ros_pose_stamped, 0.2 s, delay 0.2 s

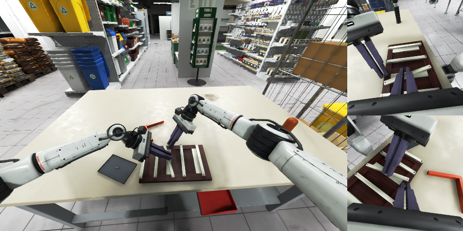R 552 -17 31, -23 49 -84, 91 42 0, 6. L 475 -4 38, -1 -75 -66, -100 1 0, 8. Base. Head -4 38. Camera 156 -6 530, 79 -5 -61, -7 -100 0
right_pose: {position: {x: 0.5519, y: -0.0174, z: 0.0314}, orientation: {x: -0.517, y: -0.809, z: -0.150, w: 0.238}}
right_gripper: {position: 0.0062}
left_pose: {position: {x: 0.4753, y: -0.0036, z: 0.0380}, orientation: {x: 0.640, y: -0.649, z: 0.289, w: 0.293}}
left_gripper: {position: 0.0078}
base: {forward: 0.0000, left: 0.0000, turn_left: 0.000}
head: {pan: -0.068, tilt: 0.662}

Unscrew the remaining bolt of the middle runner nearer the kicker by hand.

right_pose: {position: {x: 0.5528, y: -0.0177, z: 0.0333}, orientation: {x: -0.517, y: -0.808, z: -0.151, w: 0.238}}
right_gripper: {position: 0.0001}
left_pose: {position: {x: 0.4741, y: -0.0027, z: 0.0332}, orientation: {x: 0.642, y: -0.650, z: 0.285, w: 0.291}}
left_gripper: {position: 0.0090}
base: {forward: 0.0001, left: -0.0001, turn_left: 0.000}
